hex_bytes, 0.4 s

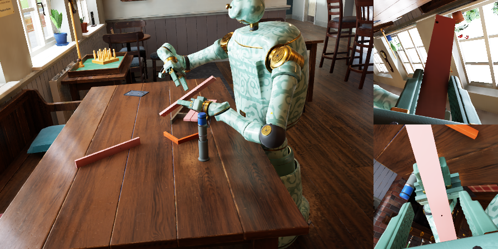R -50 442 1501, 33 63 -70, 48 53 70, 62. L -52 510 1449, -82 -2 57, -47 -53 -70, 34. Base. Camera 683, -2 39 92, 100 6 0

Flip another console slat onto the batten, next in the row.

70A7F59D78017F77DA6FC800800800800800800FCD800800800
